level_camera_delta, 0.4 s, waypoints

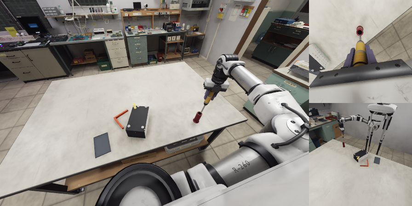R 332 444 466, 0 100 -1, 98 0 -21, 30. Base. Head -17 47. Camera 715, 0 73 69, 100 0 0

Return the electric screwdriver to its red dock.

R502541513501500499471 E501500
